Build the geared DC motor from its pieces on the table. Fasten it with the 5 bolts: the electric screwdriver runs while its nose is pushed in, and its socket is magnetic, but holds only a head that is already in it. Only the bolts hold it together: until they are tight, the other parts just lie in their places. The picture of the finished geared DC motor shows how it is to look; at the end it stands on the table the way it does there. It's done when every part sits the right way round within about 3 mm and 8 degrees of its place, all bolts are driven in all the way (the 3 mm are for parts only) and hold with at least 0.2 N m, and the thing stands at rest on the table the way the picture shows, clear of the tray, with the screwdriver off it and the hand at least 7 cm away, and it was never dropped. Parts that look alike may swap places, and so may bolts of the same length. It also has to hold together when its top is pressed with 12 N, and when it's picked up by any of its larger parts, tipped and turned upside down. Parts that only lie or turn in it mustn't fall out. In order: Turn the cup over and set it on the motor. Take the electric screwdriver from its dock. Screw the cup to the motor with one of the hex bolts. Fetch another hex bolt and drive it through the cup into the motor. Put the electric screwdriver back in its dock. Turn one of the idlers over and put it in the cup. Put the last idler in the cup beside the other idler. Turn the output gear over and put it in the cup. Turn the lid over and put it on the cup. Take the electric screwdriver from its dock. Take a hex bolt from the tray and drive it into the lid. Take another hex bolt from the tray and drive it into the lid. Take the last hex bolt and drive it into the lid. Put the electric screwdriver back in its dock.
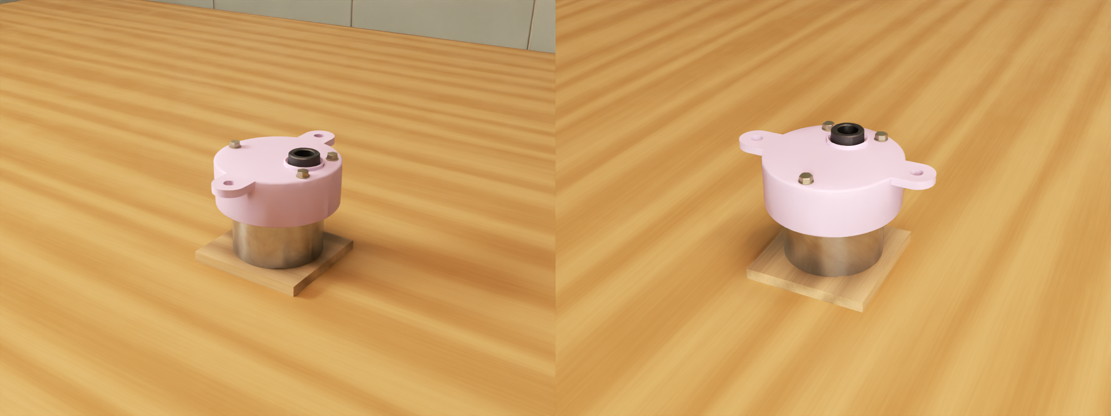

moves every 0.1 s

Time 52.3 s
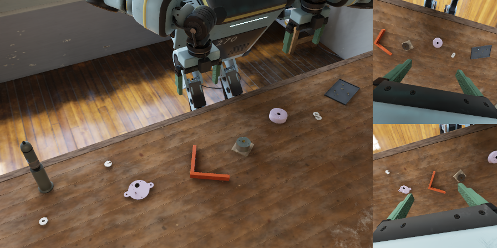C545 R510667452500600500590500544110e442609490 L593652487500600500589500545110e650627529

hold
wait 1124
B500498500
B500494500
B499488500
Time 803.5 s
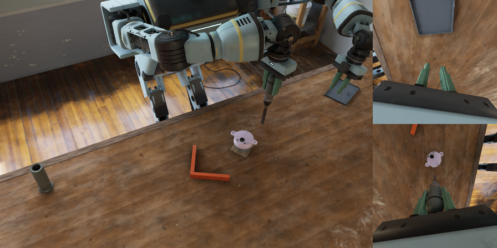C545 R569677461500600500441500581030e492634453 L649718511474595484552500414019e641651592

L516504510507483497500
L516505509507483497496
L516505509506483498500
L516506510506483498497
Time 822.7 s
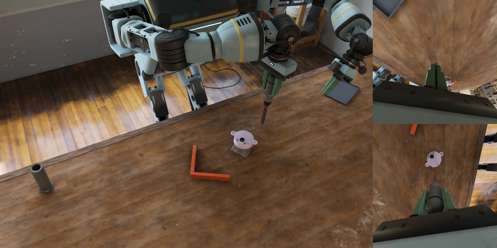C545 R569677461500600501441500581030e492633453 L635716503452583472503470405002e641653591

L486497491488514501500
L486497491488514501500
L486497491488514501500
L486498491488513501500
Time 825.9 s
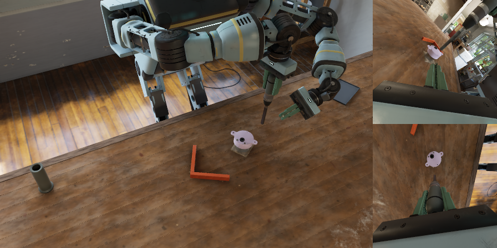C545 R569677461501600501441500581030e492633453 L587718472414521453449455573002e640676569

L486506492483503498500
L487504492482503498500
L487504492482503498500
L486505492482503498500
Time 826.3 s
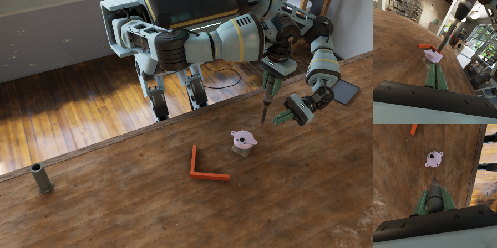C545 R569677461500600501441500581030e492633453 L581720468412511454452478585002e637684565

L485505491482503498500
L483504490483503498500
L479502489488502498500
L477501488493501499500e493508486
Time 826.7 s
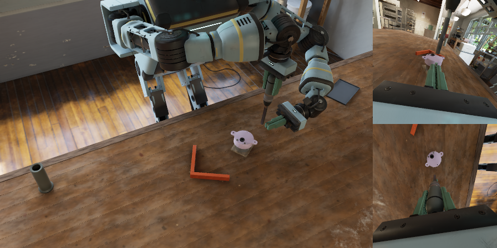C545 R569677461500600501441500581030e492633453 L573721463411504455455498589002e633692560

L479499490
L484499493499500500500
L491499497
hold
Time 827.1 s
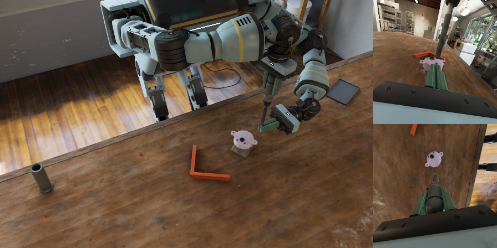C545 R569677461500600501441500581030e492633453 L567721461411503455455500589002e631693556

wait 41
L500499499
L500496499
L500494499
L500493499
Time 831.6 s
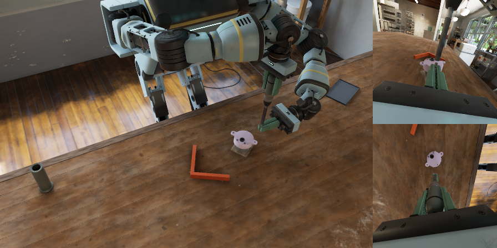C545 R569677461500600501441500581030e492633453 L567720460411503455455500590002e631693556

L500493499
L501494500
L501494500
L500493500
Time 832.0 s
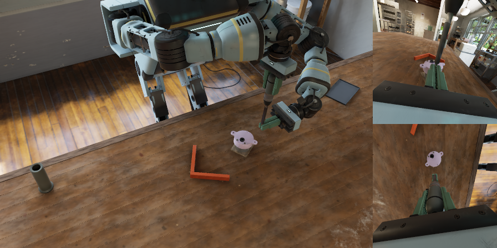C545 R569676461501600501441500581030e492633453 L567718460411504455455500589002e632691557

L500493500
L500493500
L500493500499501501507
hold
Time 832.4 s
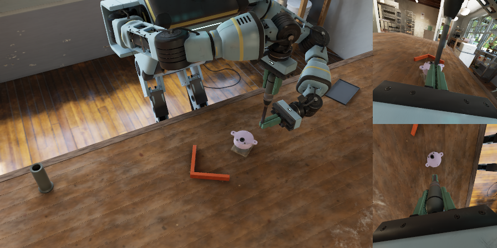C545 R569676461500600500441500581030e492633454 L567716460410504456456500590002e632690557

hold
L499497499
hold
hold
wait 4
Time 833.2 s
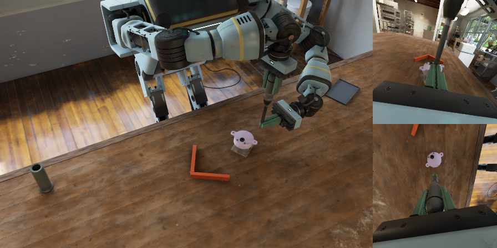C545 R568675461500600500441500581030e492633454 L567715460410504456456500590002e632690556

hold
hold
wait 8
L500497500
hold
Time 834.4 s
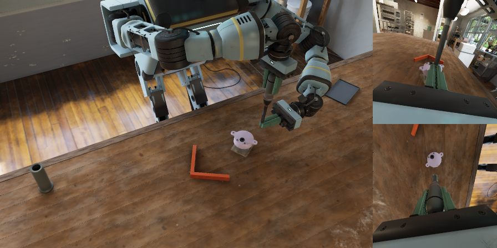C545 R568675461500600500441500581030e492633454 L567715460410504456456500590002e632690556

hold
L499497500
hold
hold
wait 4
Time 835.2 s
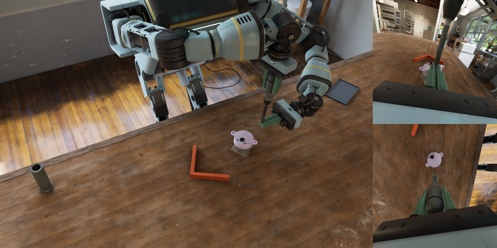C545 R568675461500600500441500581030e492633454 L567715460410504456456500590002e632690557

hold
hold
hold
hold
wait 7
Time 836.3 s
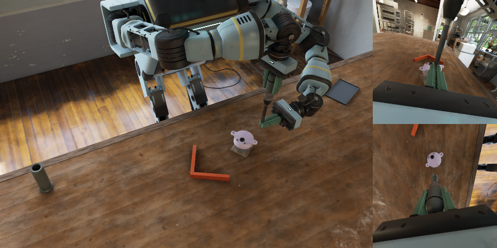C545 R568675461500600500441500581030e492633454 L567715460410504456456500590002e632690557

hold
hold
hold
hold
L500497500
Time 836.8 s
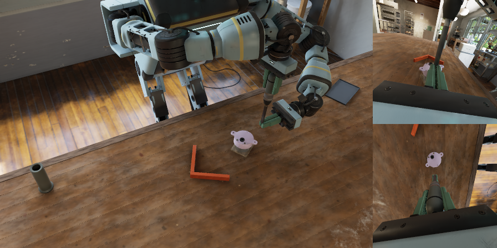C545 R569675461500600500441500581030e492633454 L567715460410504456456500590003e632690556

L500497500
L500497500
hold
hold
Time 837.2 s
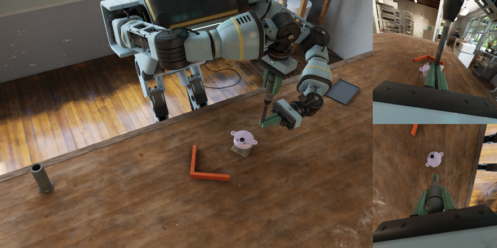C545 R569675461501600500441500581030e492633454 L567715460410504456456500590003e632690556

hold
L499498500500499500500
hold
hold
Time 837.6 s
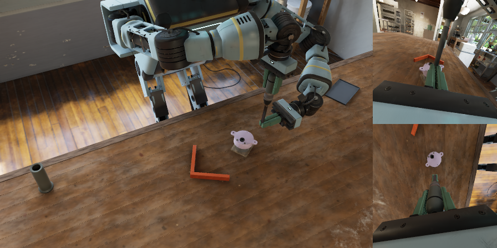C545 R569675461501600500441500581030e492633454 L567715460410505456456500590002e633690557

hold
hold
hold
hold
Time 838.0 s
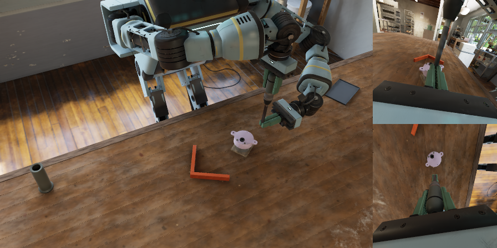C545 R569675461501600500441500581030e492633454 L567715460410505456456500590002e633690557

hold
hold
hold
hold
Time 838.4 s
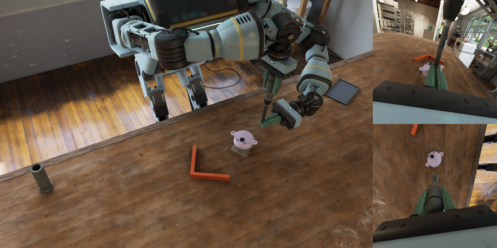C545 R569675461501600501441500581031e492633454 L567715460410505456456500590003e633690557

hold
L500498500
hold
hold
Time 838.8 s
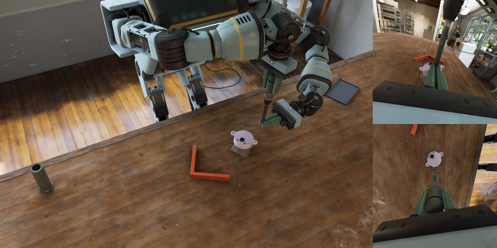C545 R569675461501600500441500581031e492633454 L567715460410505456456500590003e633690557

hold
hold
hold
L500498500499500501514
